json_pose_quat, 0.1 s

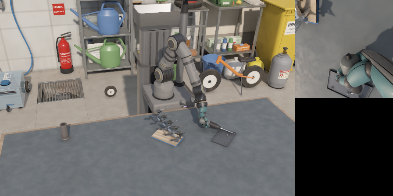R 485 119 815, 98 8 -18, -17 -11 -98, 1, tips 13 29 103, 18 44 104, 4 41 103. Base. Camera 1742 -602 1843, -82 24 -52, 27 96 1
{"arm": {"position": [0.485, 0.119, 0.815], "rotation": [0.450, -0.586, 0.495, -0.457], "gripper": 0.001, "thumb": [0.013, 0.029, 0.103], "index": [0.018, 0.044, 0.104], "middle": [0.004, 0.041, 0.103]}, "base": [0.000, 0.000, 0.000]}

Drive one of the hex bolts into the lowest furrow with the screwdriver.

{"arm": {"position": [0.486, 0.122, 0.814], "rotation": [0.451, -0.586, 0.495, -0.456], "gripper": 0.000, "thumb": [0.014, 0.034, 0.102], "index": [0.017, 0.040, 0.103], "middle": [0.004, 0.038, 0.101]}}
